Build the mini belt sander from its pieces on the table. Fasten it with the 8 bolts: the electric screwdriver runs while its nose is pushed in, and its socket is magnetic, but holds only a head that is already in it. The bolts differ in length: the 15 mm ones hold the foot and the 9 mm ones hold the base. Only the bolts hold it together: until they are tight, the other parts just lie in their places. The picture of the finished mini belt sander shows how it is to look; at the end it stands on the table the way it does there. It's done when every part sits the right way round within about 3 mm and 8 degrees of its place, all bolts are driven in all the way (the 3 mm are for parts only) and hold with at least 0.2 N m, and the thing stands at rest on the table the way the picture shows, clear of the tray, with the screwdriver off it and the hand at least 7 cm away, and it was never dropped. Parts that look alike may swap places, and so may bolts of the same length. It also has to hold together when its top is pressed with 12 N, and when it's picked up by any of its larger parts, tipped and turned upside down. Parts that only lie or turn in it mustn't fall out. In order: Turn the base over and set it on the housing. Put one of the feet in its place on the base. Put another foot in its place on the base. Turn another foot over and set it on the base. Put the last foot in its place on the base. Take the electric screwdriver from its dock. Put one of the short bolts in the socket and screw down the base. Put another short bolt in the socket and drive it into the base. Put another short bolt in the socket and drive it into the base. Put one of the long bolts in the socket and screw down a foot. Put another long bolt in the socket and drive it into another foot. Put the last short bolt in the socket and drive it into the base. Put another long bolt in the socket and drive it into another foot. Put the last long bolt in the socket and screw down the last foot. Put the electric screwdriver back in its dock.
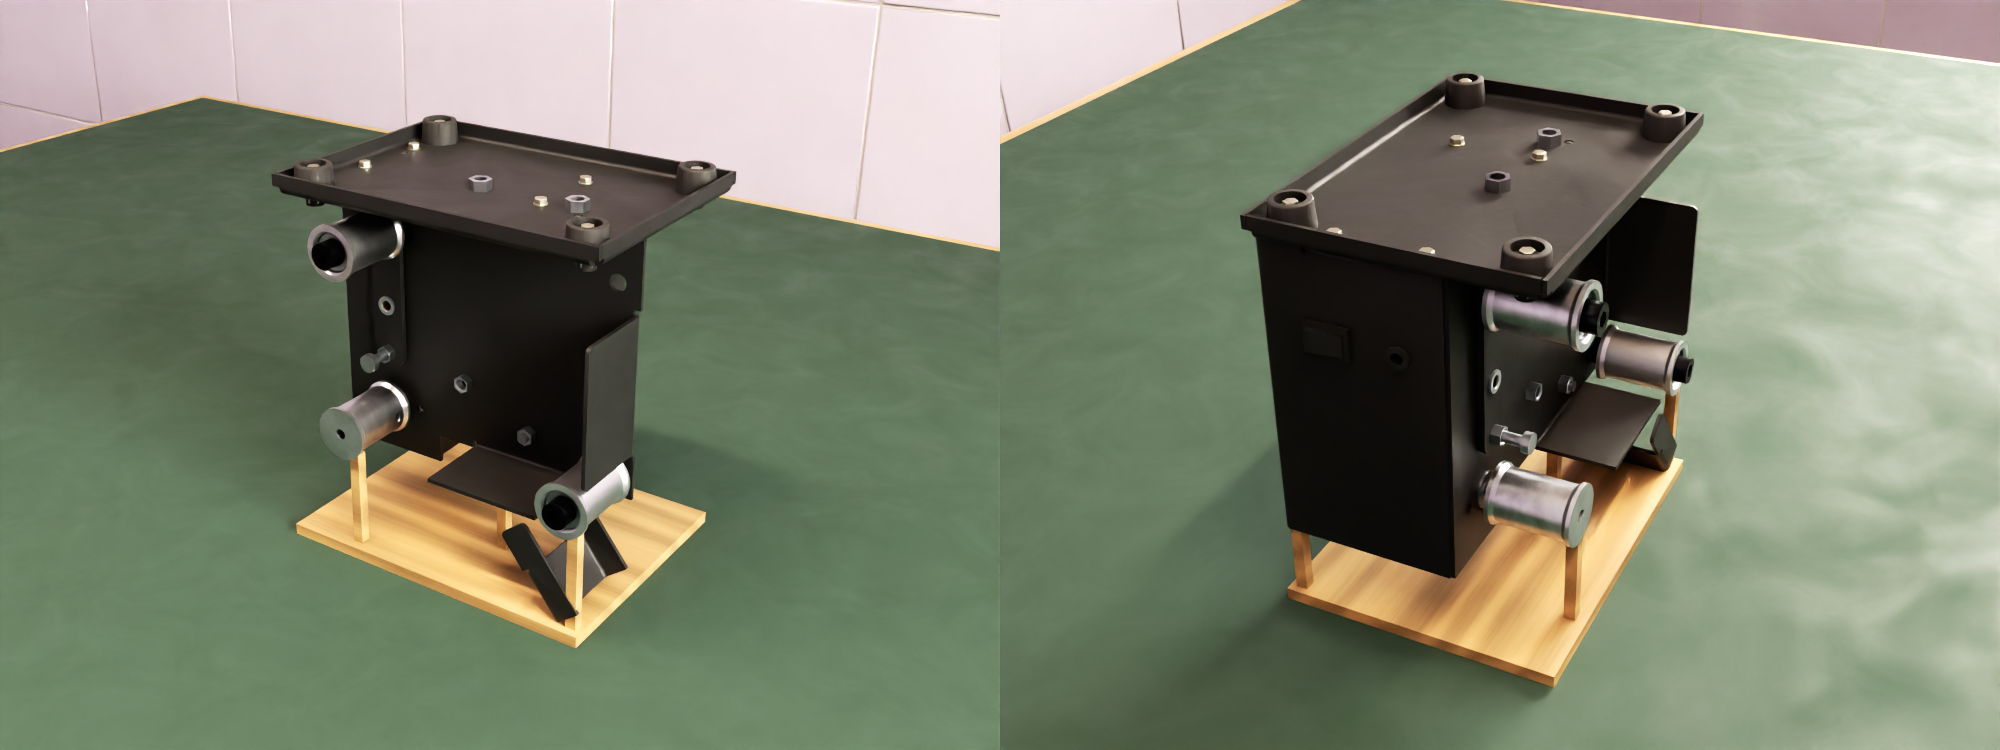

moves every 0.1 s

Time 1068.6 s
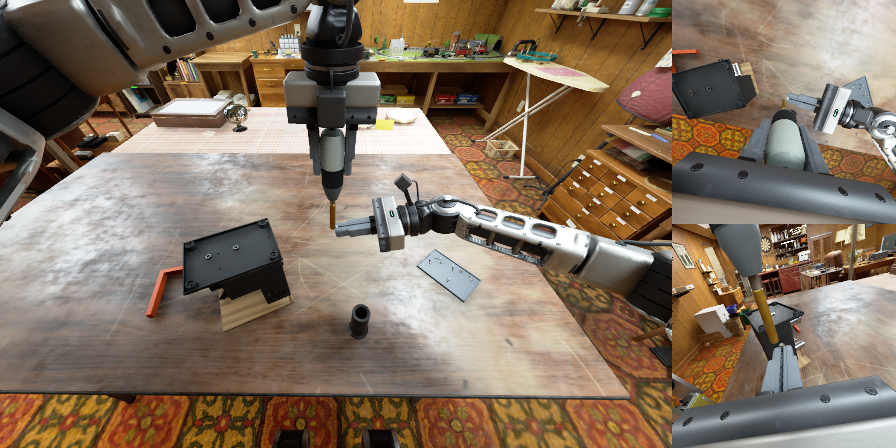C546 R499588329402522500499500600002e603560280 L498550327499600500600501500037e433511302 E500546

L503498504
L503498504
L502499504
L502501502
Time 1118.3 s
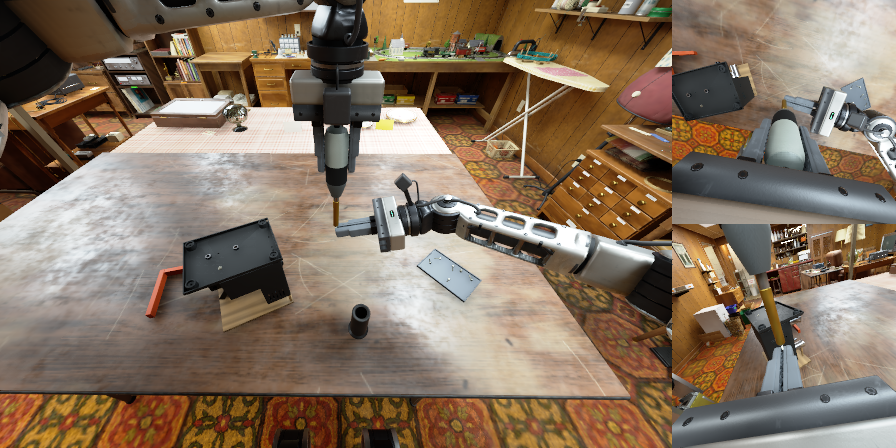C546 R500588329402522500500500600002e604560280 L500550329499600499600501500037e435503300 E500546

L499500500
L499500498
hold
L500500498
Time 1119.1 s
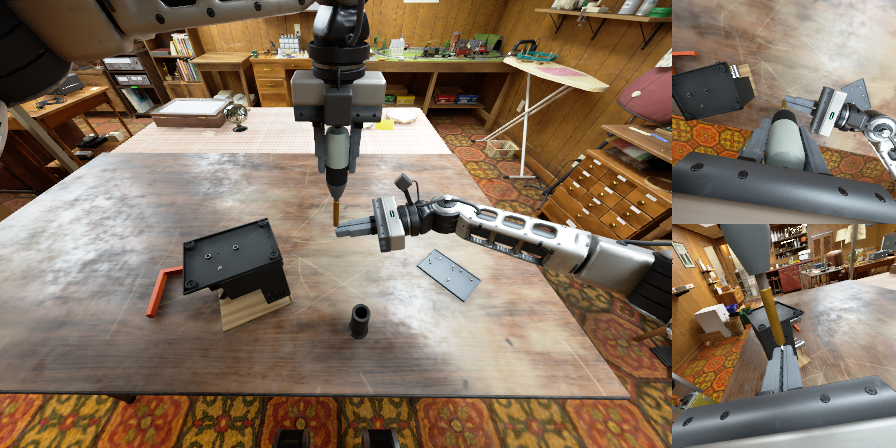C546 R500588329402522499499500600002e604560280 L500550328499600500600501500037e435503300 E500546

L500500502
L499500501
L499500499
L499500498501504499500
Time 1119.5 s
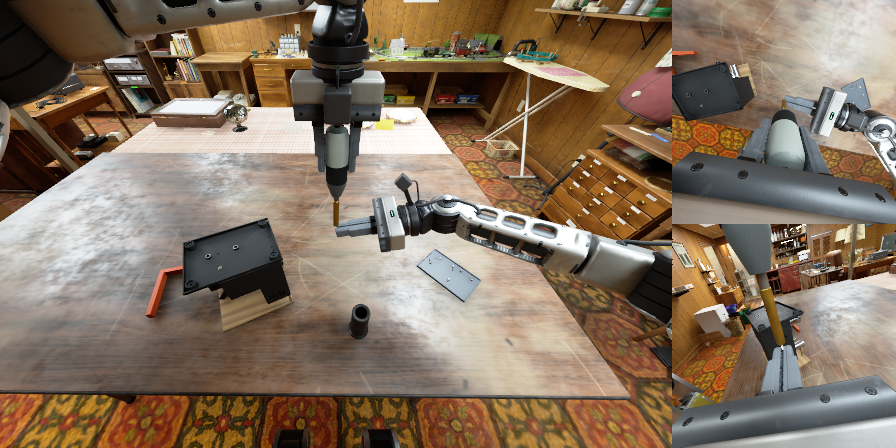C546 R500588329402522500500500600002e604560280 L500550329499600499600501500037e435503300 E500546

L499500499500510500500
L500500500500516500500
L500501500500522500500
L499500499500525500500
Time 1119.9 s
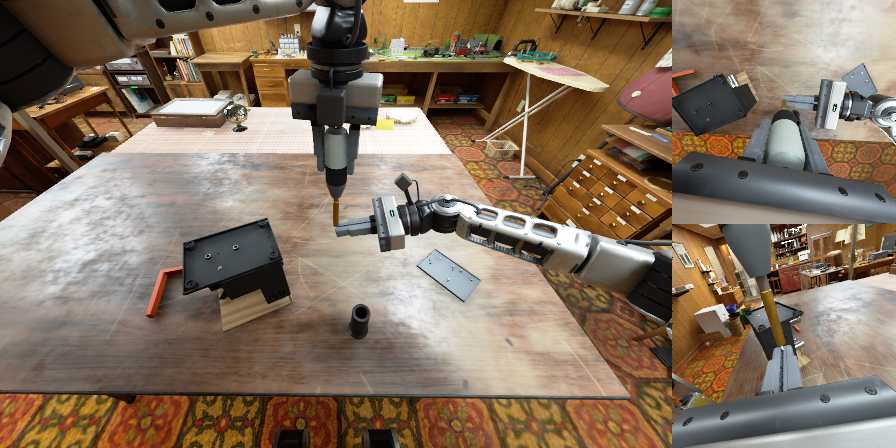C546 R499587329402522500499500600002e604560280 L500550329499600500597501477037e434504300 E500546

L499500500500527500500
L500500500500528500500
L500500500500528500500
L500499500500527500500
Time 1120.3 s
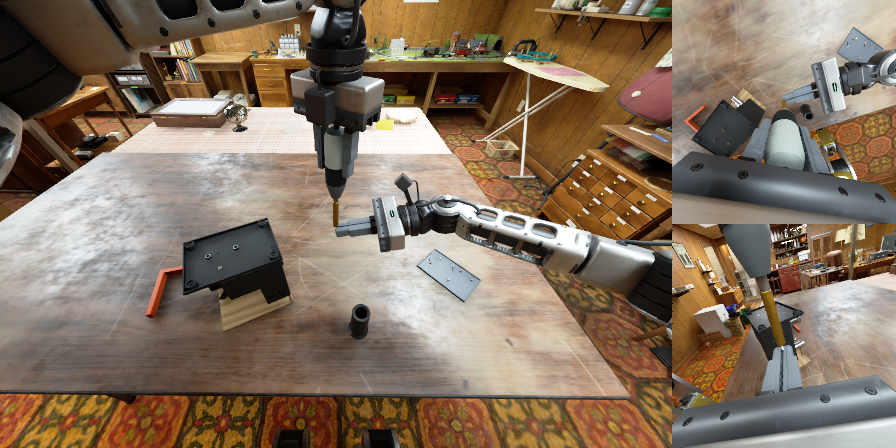C546 R499588329402522500500500600002e604560280 L499551329499600500583501444037e434506301 E500546

L499499500500527500500
L499500500500528500500
L500500500500528500500
L500499500500528500500
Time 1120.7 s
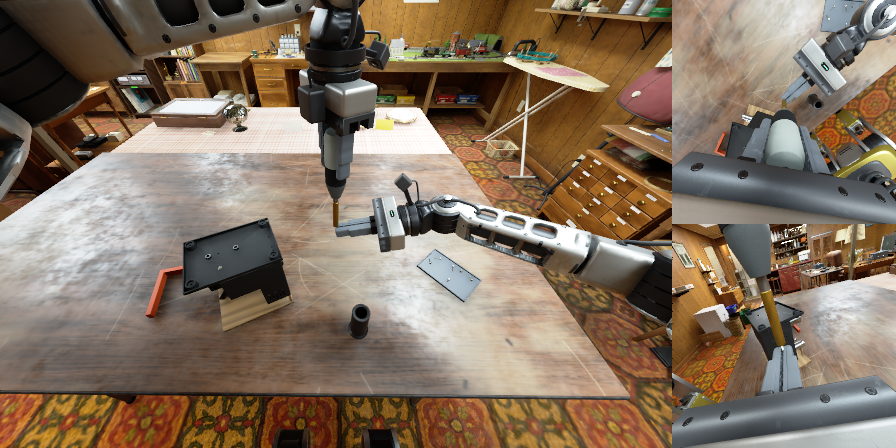C546 R500588329402522500499500600002e604560280 L499551329499600500549500413037e434508301 E500546

L500499500500528500500e501500500
L500499501500527500500
L499499501500525500500
L500499500500523500500
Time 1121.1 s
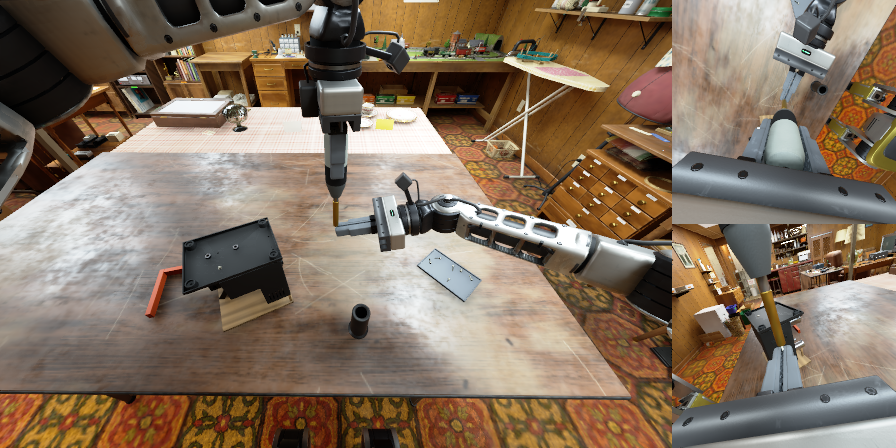C546 R499587329402522500500500600002e604560280 L499550329499600500510500401037e434508301 E500546

L500500500500521500500
L500500500500516500500
L500499500500511500500
L500499500500507500500
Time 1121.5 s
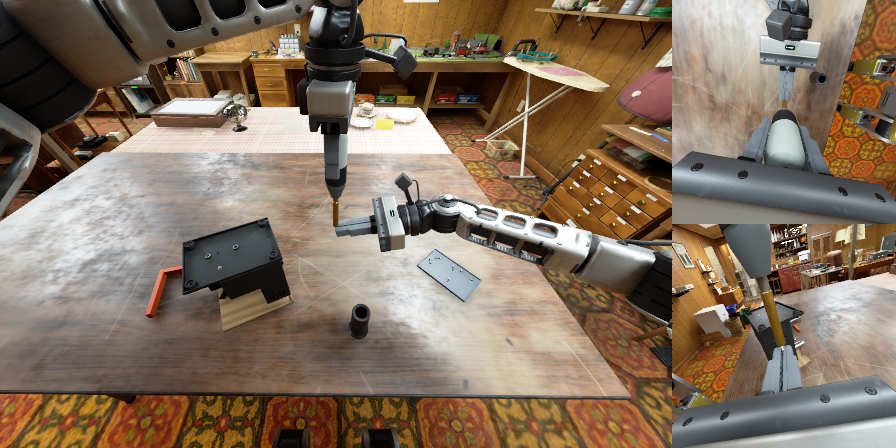C546 R499587329402522500500500600002e604560280 L499550329500600500485500401037e434509302 E500546

hold
hold
hold
hold
hold
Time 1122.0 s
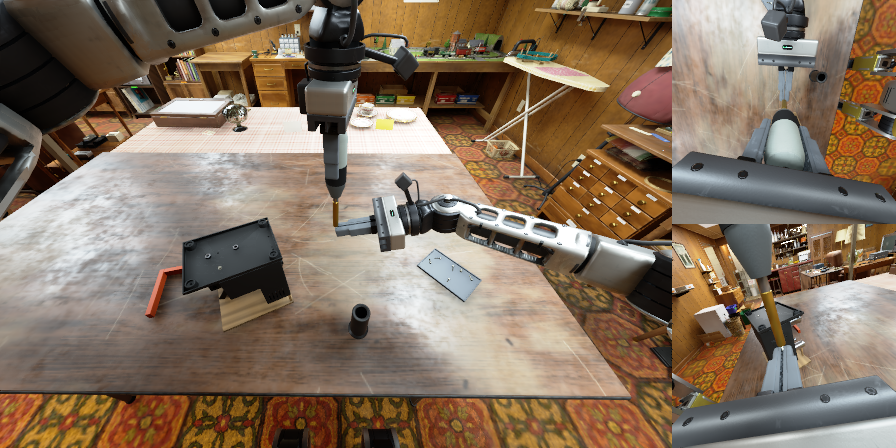C546 R500587329402522500499500600002e604560280 L499551329500600500483500401037e434509302 E500546

hold
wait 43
R500501500500500500514
R500501500500500500507
hold
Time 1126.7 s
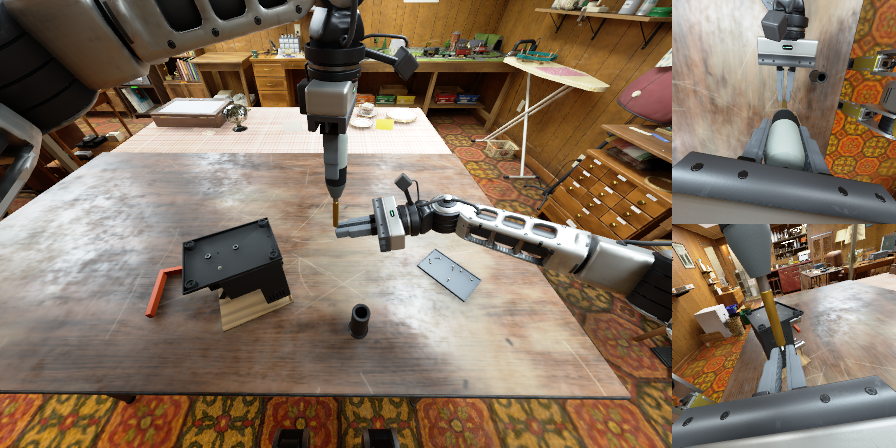C546 R500587329402522500499500600008e604560280 L499551329500600500483500401037e434509302 E500546

hold
R501500500
R506500500
R513501500499500500500 L499498500
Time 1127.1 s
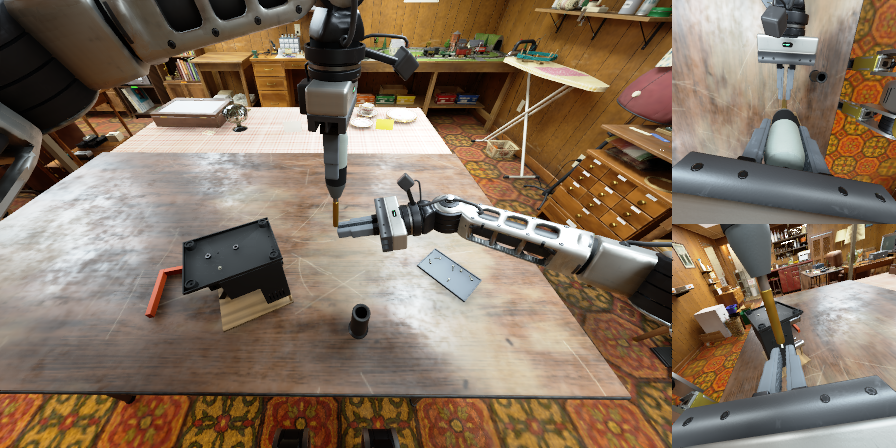C546 R501587329402522500500500600008e604560279 L499551329500600500483500401037e434509302 E500546

R523503500496500498500 L495496500
R532506500492502496500 L489492500500498500500
R541510499484505492500 L478490499500489500500
R548514498477508488503 L468490499500479501500
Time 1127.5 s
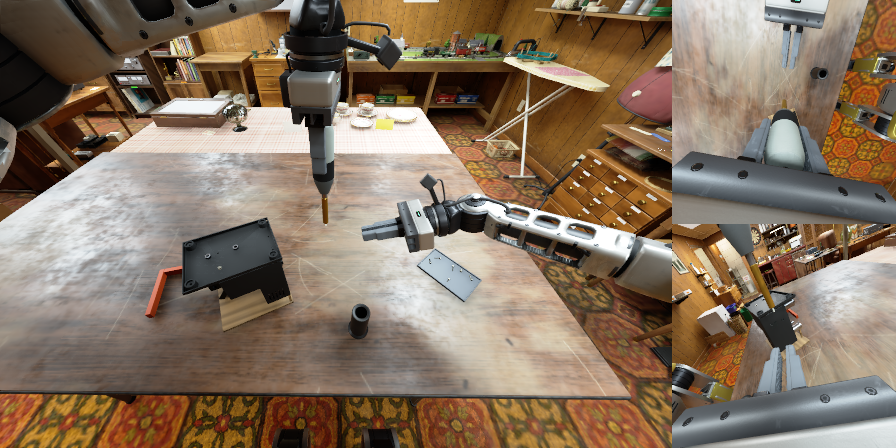C546 R516591329405530500506518598008e610556275 L492548329499600500494500400037e430508301 E500546

R551516499472512485500 L459492499500468501500
R551519499469516483500e517471488 L454495498500459501500
R547520500470520482500 L452497497500455501500
R542520500471523481500 L453499497500456501500
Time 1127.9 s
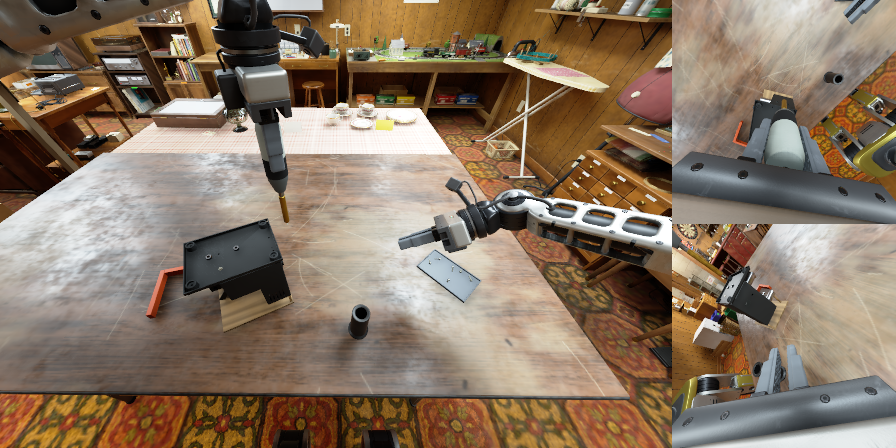C546 R538600329416555505538552577011e618545269 L472547328498600500552501415037e414508295 E500546

R538520499473526481500 L460505499500461500500
R536519500475528481500 L470510501500469499500
R534519500477529482500 L483512501500480499500
R532519500478530482500 L494510500500490500500
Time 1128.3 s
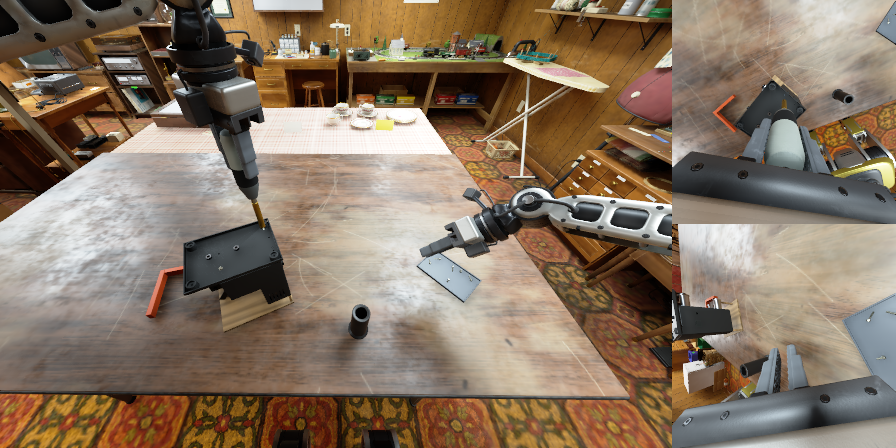C546 R553608329438578511577556531011e621537266 L461551328499600499581500442037e403510290 E500546

R531519499479531482500 L499506500500497500500
R529519498481532482500
R528520498483533481500e494487512
R527520498484534481500
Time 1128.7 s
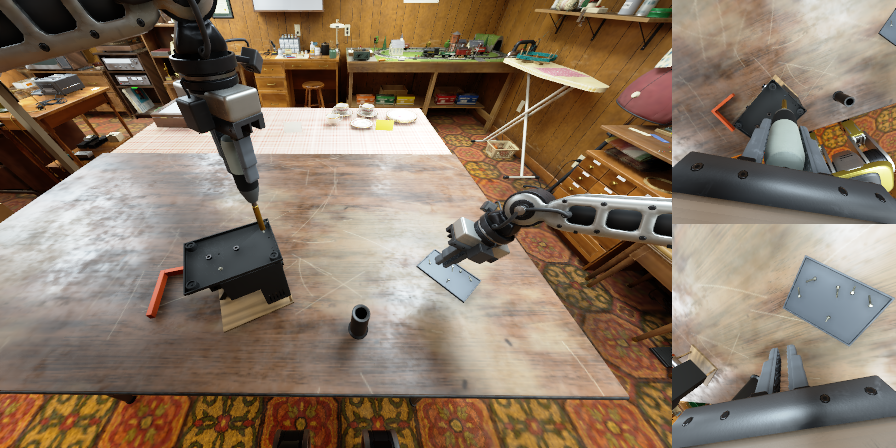C546 R566617328468594510591534477011e620532269 L461553328500600499582500443037e402511289 E500546

R525523497486535482500
R522526496488535482500e488505518
R516526497490531484500 Le501498498
R510525498493524487500
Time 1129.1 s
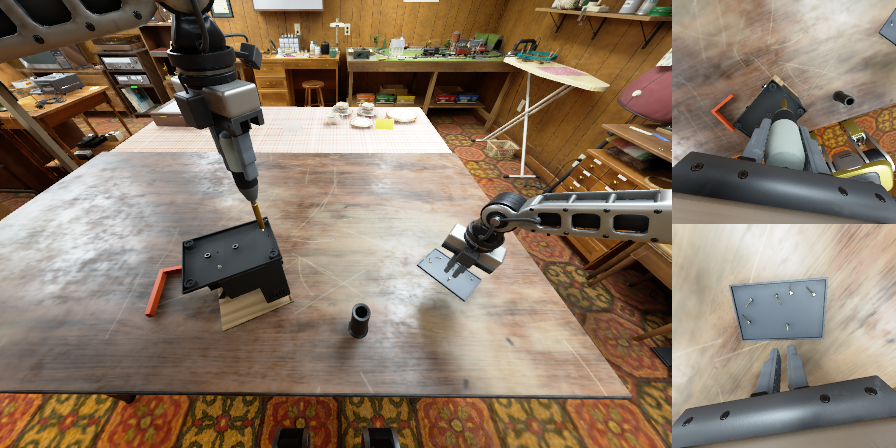C546 R574627327495600503574505433011e615531277 L461551328500600499582500443037e403510289 E500546

R504520498496514493500
R501516499
R500508500
R500502500
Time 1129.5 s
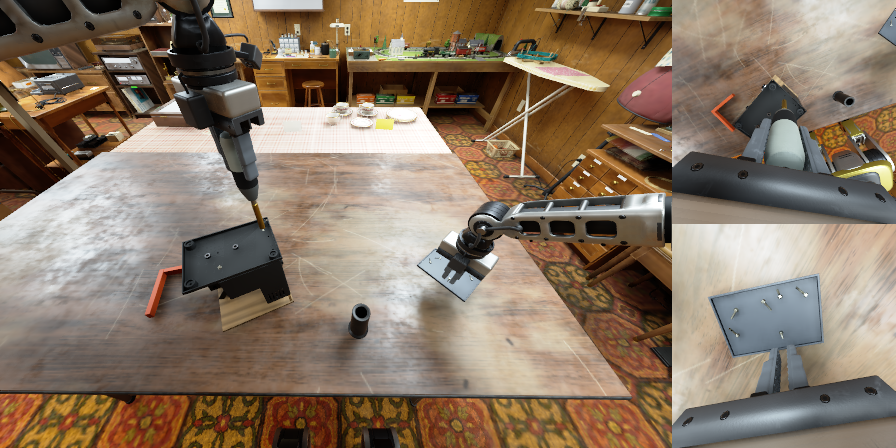C546 R575632327499600500569501427011e611534281 L461552328500600499582500443037e403509289 E500546

hold
hold
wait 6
R500500500500500499500
hold
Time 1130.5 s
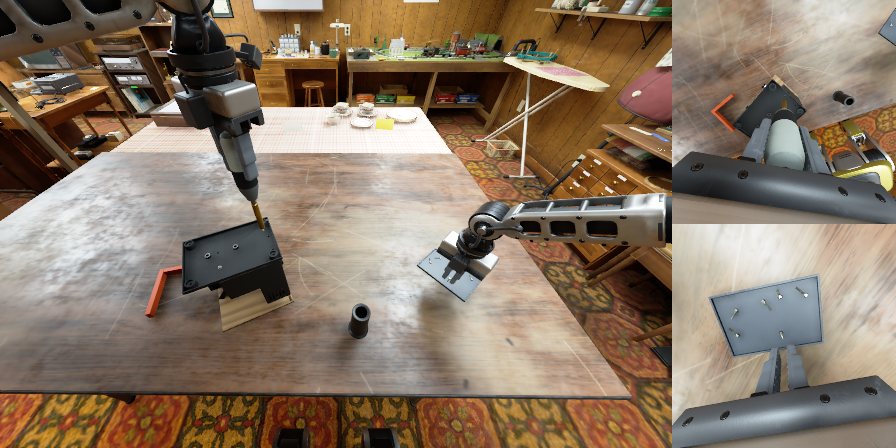C546 R575632327499600500569501427011e611534281 L461552328500600499582500443037e403509289 E500546

hold
hold
hold
hold
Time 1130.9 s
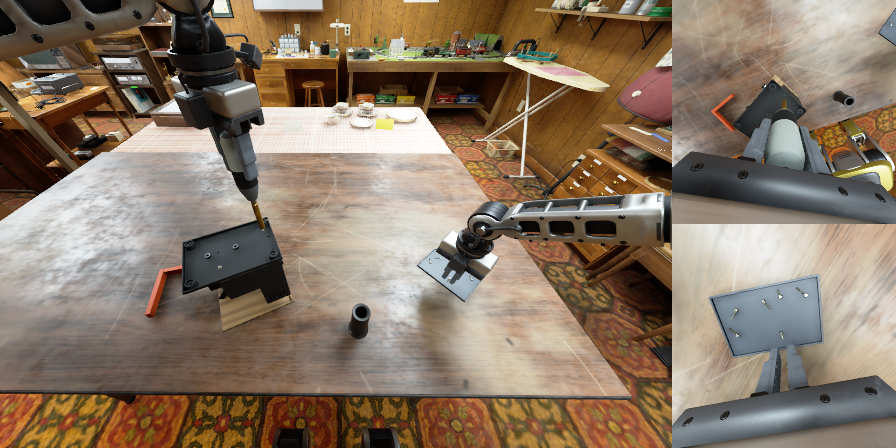C546 R575632327500600500569500427011e611534281 L461552328500600499582500443037e403509289 E500546

hold
hold
hold
hold
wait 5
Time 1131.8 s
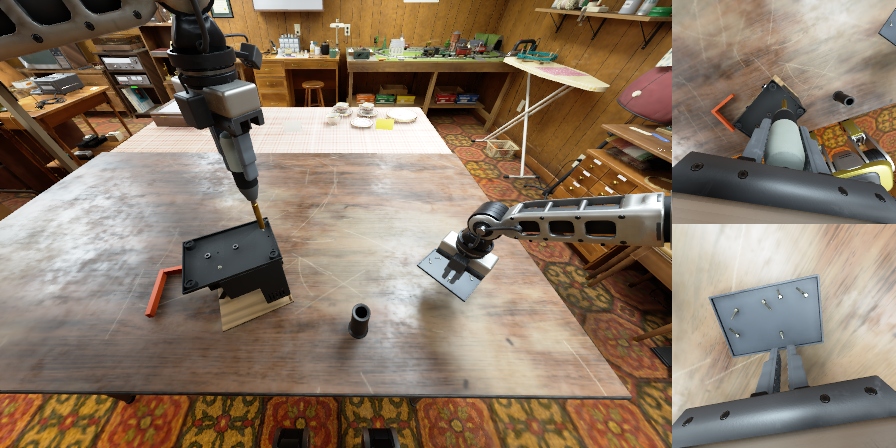C546 R575632327500600500569500427011e611534281 L461552328500600499582500443037e403509289 E500546

hold
hold
hold
hold
hold
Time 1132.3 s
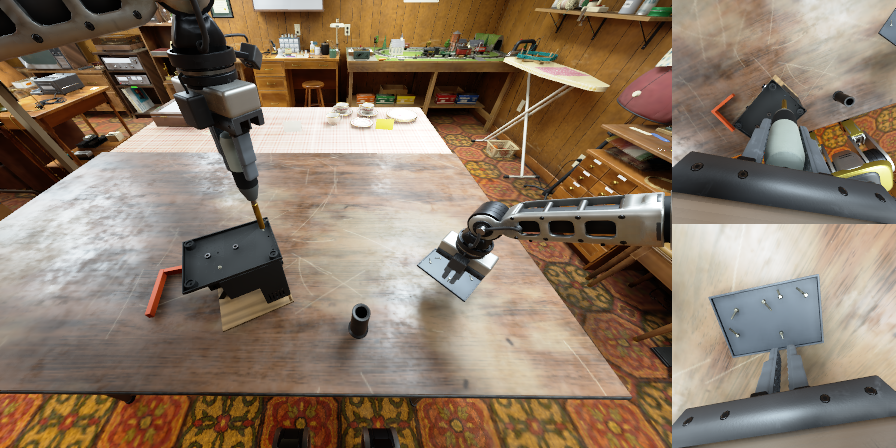C546 R575632327500600500569500427011e611534281 L461552328500600499582500443037e403509289 E500546

hold
hold
hold
hold
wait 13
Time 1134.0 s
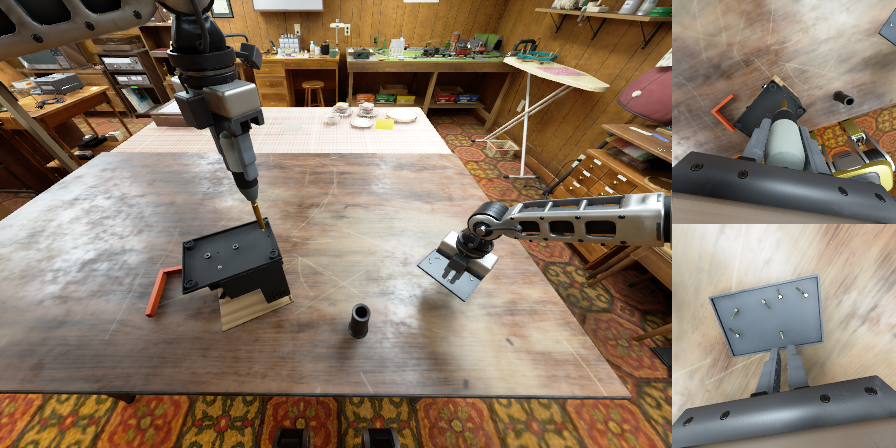C546 R575632327500600500569500427011e611534281 L461552328500600499582500443037e403509289 E500546

hold
hold
hold
hold
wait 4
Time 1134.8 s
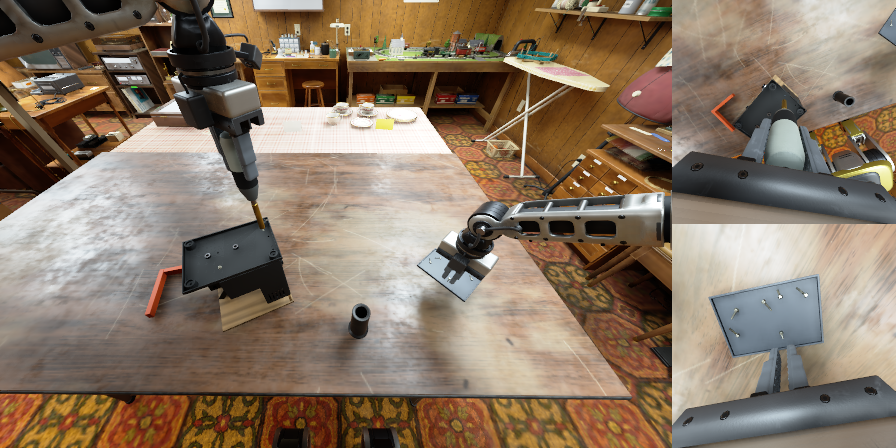C546 R575632327500600500569500427011e611534281 L461552328500600499582500443037e403509289 E500546

hold
hold
hold
hold
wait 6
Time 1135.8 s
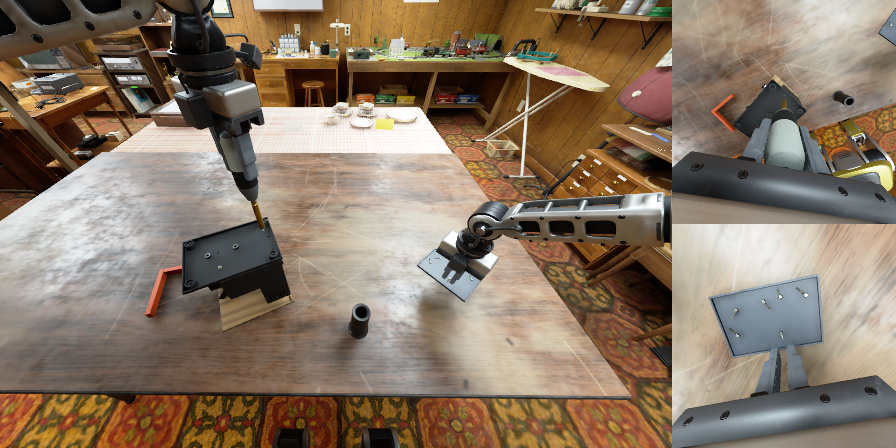C546 R575632327500600500569500427011e611534281 L461552328500600499582500443037e403509289 E500546

R500501500498500502500 L501501500
R501502500496500504500 L502505501
R501504500492499509500 L502509502
R502506501487498513500 L502510503
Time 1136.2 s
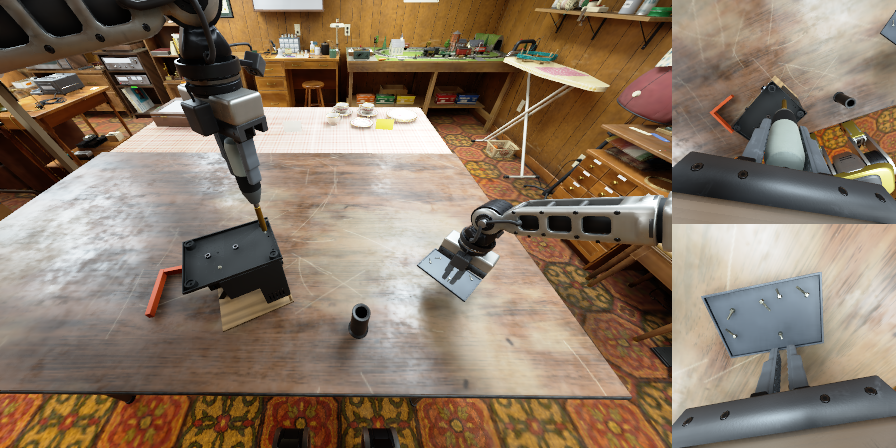C546 R575634327490599491569500428011e611536281 L462555329499600499582500443037e403510290 E500546

R502507502485498515500 L501508502
R501507502486498515500 L500505501
R501505501490499512500 L500503500
R500503500494499507500 L500502500
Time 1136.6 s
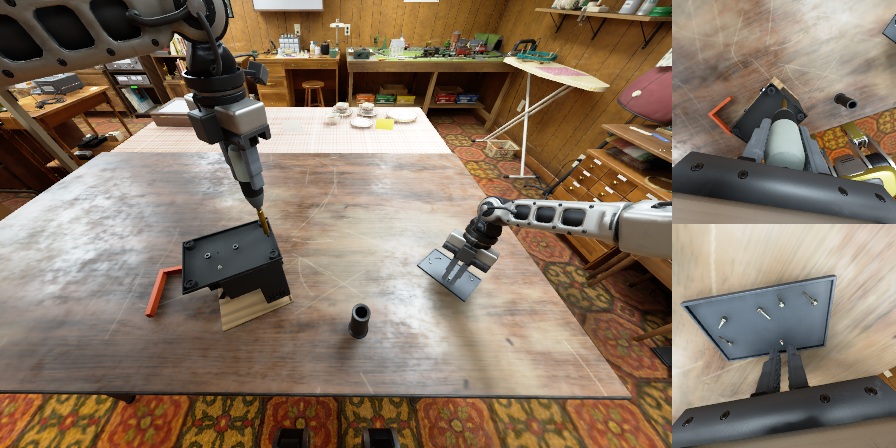C546 R576636328472592473571501429011e606544284 L462557329500600499582500443037e403512290 E500546

R500503500497500503500 L500501500
R500504500 L500500500
R500505500500500500500
R500504500 L500500500
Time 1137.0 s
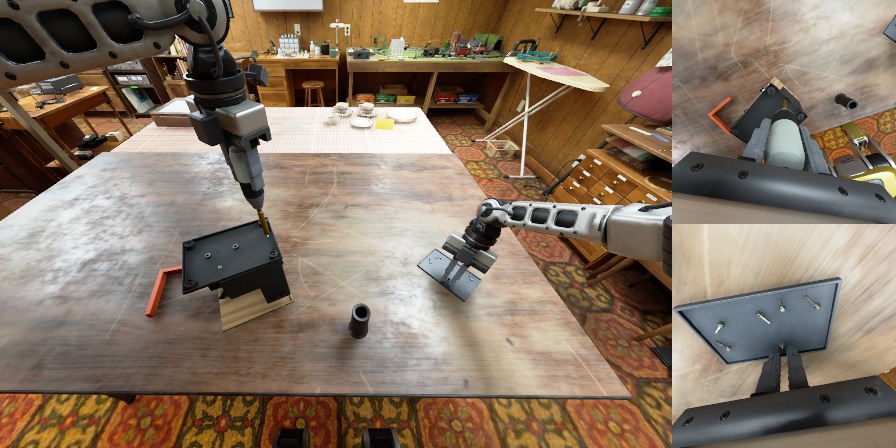C546 R576638328471591471571500429011e604546285 L462558329500600499582500443037e403512290 E500546

R500503500
R500501500500500500489 L500499501
L500499501
L499499500
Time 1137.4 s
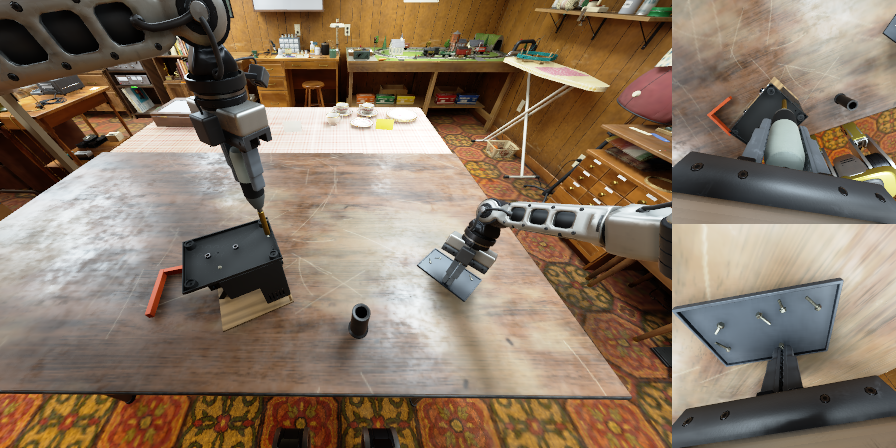C546 R576638328471591471571500429002e604547286 L462558330500600499582500443037e403512290 E500546

L499499499
L499499498
L501499498
L502499499
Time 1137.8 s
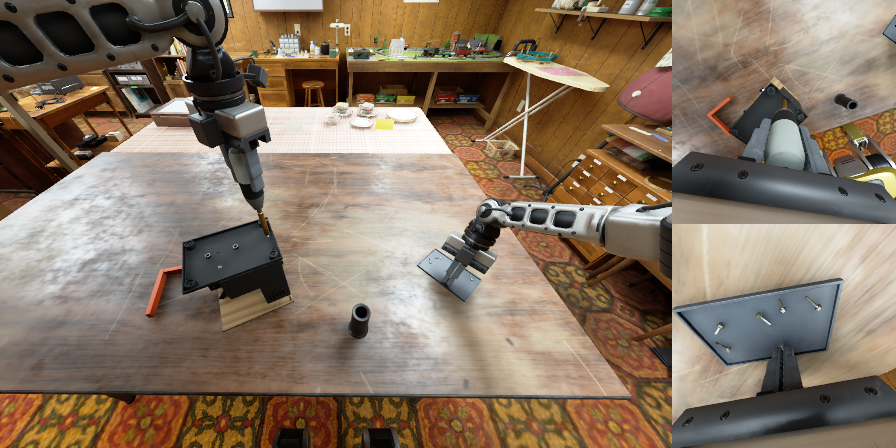C546 R576638328471591471571500429002e604547286 L462558329500600500582500443037e402512290 E500546

L502499500
L501499501
hold
L500499501
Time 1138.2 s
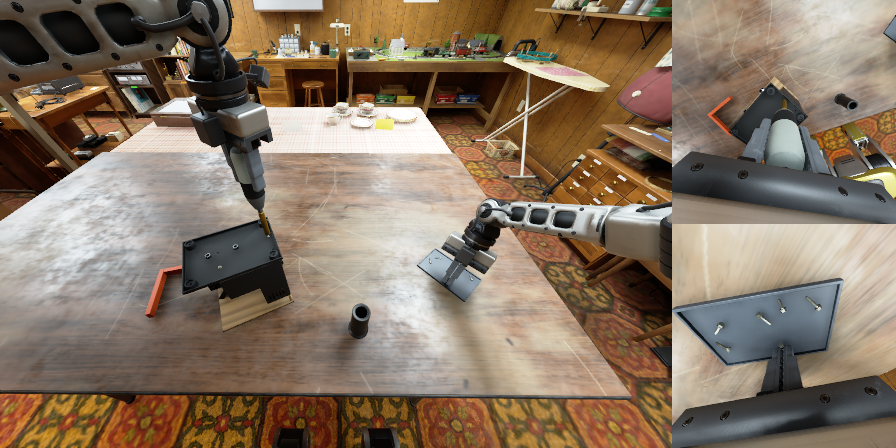C546 R576638328471591471571500429002e604547286 L462558329499600499582500443037e403512290 E500546

L499500501
L499500500
L500500499
hold
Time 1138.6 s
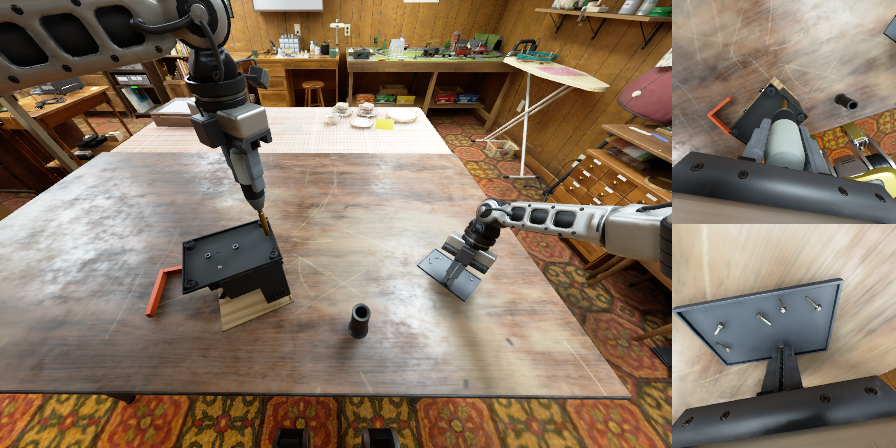C546 R576638328471591471571500429002e604547286 L462558329500600499582500443037e403512290 E500546

hold
L500499500
hold
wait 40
R500497500 L500501500
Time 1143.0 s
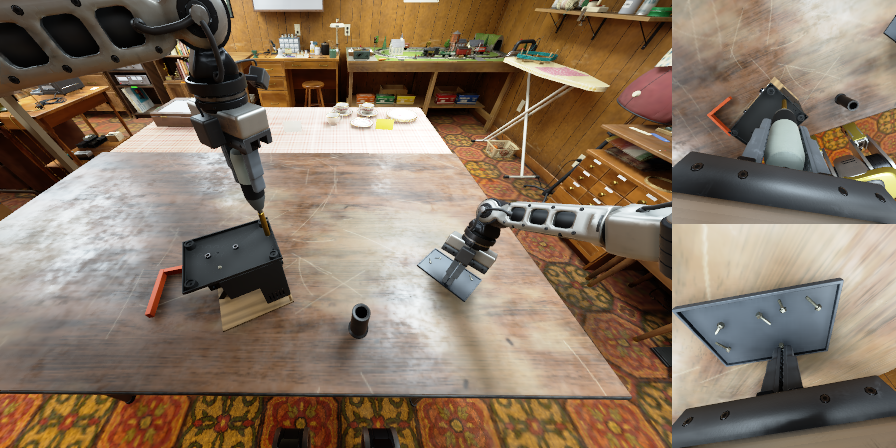C546 R576638328471591471571500429002e604547285 L462559329500600499582500443037e403512290 E500546

R500492500 L500505500
R499482500501498501500 L500506499
R498473500503495503500 L500507499
R492466502507488506500 L500507500
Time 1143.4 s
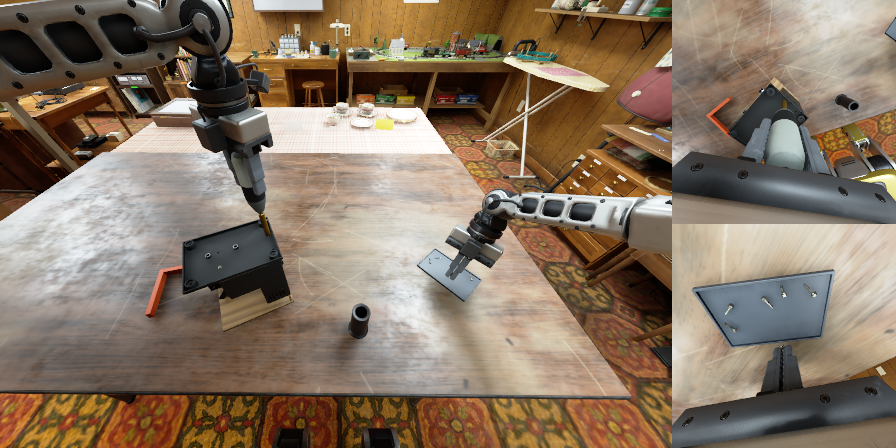C546 R575629328470591473575505434002e607543284 L462560329500600500582500443037e403513290 E500546

R483461502512480511500 L500507500
R474460502516473514500
R467463502519469516500 L499507500
R462468502521467516500
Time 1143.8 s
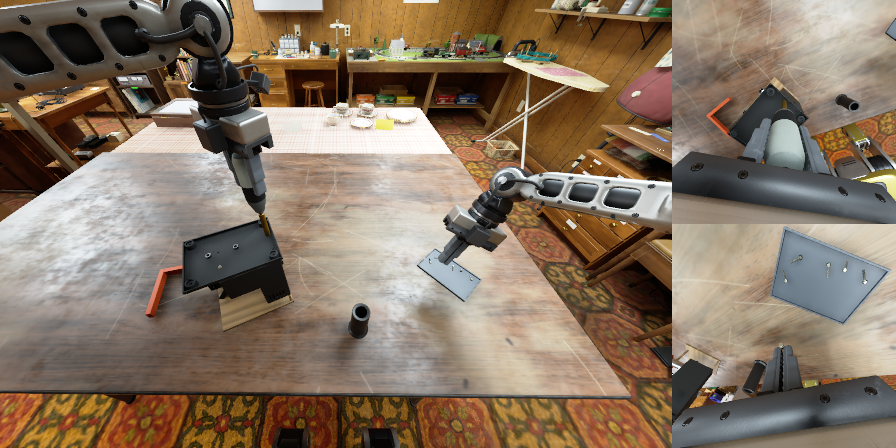C546 R565615329462590481589531467002e613537279 L462560330499600500582501443037e403513291 E500546

R459473502523467516500
R459478501524468516500e502498497 L500507500
R459482501524468515500
R459484501525468515500
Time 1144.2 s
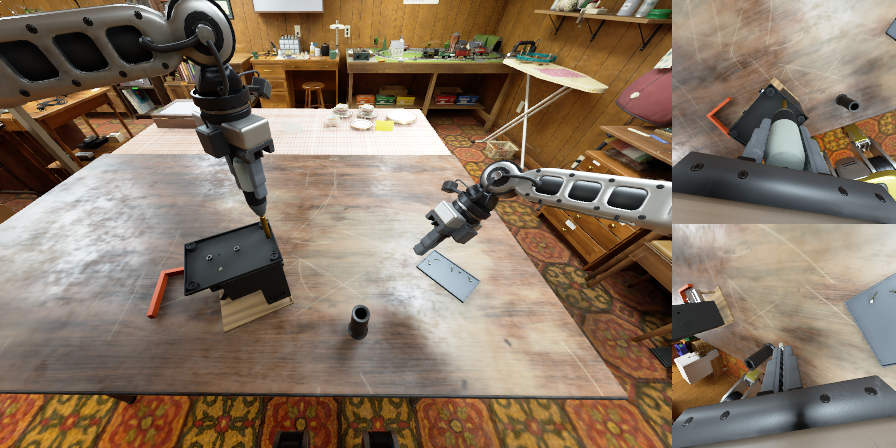C546 R545605329447584491578553534002e614537277 L462562330499600500582501443037e402514291 E500546

R458486501527469515500
R459486501528470514500
R459485501529471514500
R459484502529472514500 L500507500
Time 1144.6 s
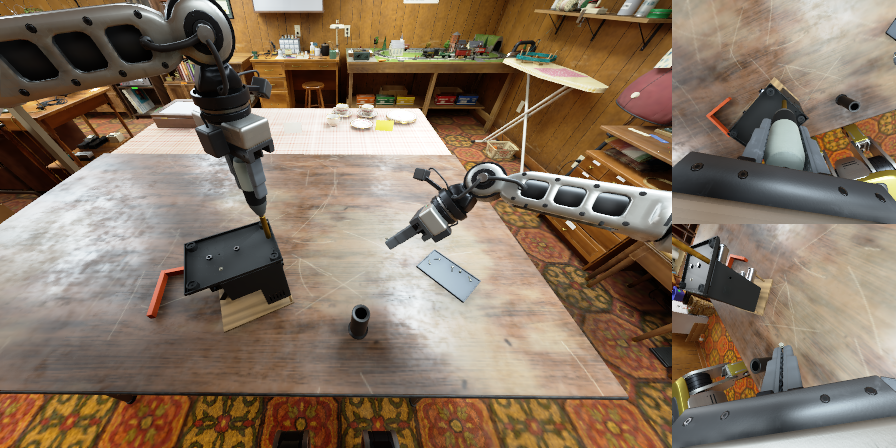C546 R527598329432574497540540582002e612542278 L462562330499600500582500443037e402514291 E500546

R458483501530472513500
R458482501529475512500
R460483501525480510500
R466487501518486508500e488505512
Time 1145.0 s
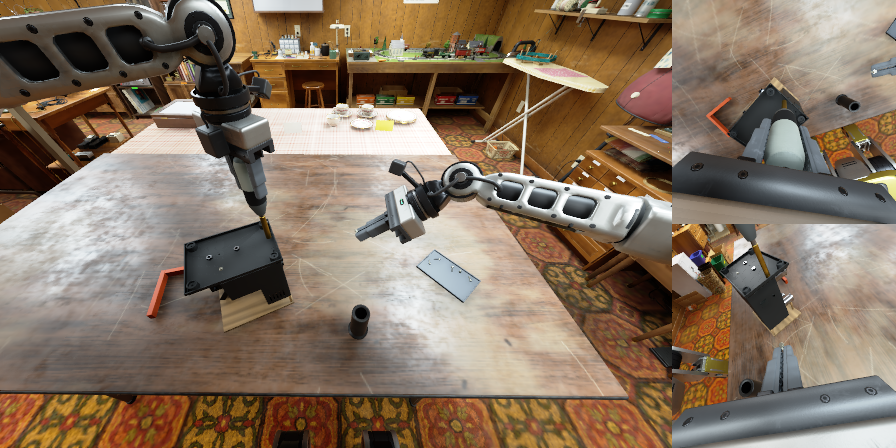C546 R509591329422562499505507600002e608547282 L462562330499600500582500443037e402514291 E500546

R472491501511492505500 L499507500
R478495501505496502500
R483497500
R490499500 L500507500
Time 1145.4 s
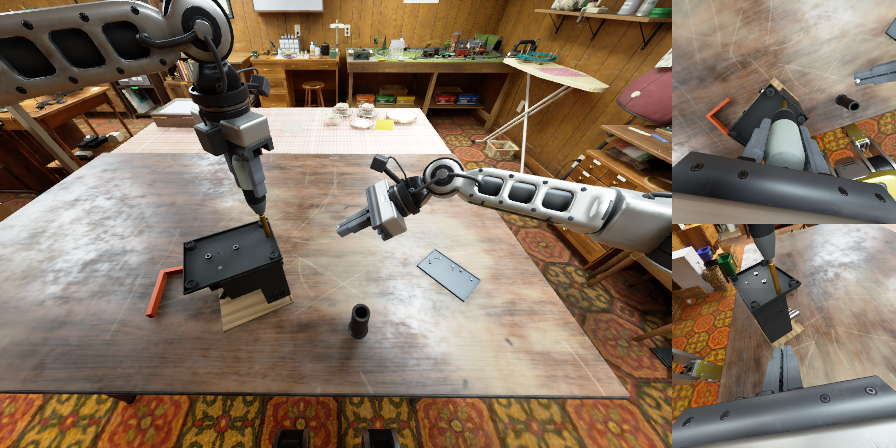C546 R501588329420560499499500600002e603546287 L462561330500600500582500443037e402514291 E500546

R496500501
hold
hold
hold
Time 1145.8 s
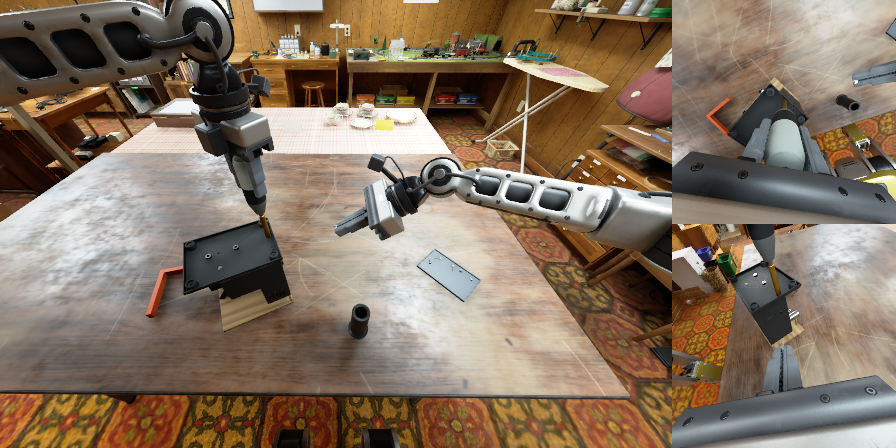C546 R500588329420560499499500600002e602546288 L462561330500600500582500443037e402514291 E500546

hold
hold
L499507500
hold
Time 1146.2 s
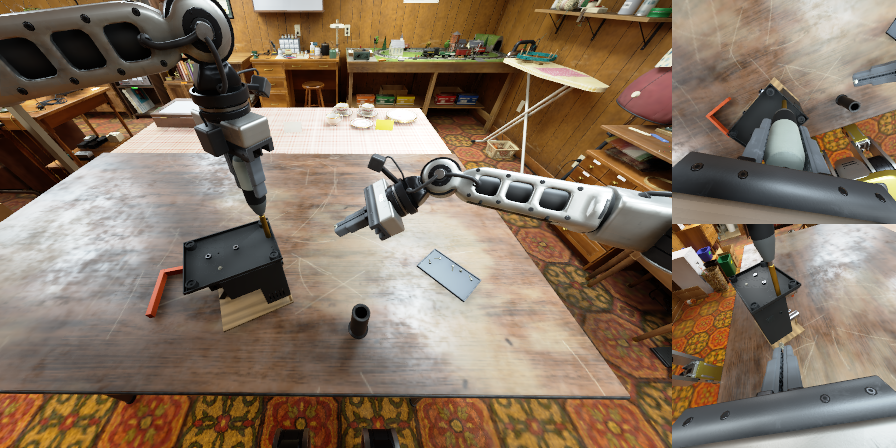C546 R500588329420560499499500600002e602546288 L462561330500600500582500443037e402514291 E500546

hold
L500507500
hold
hold
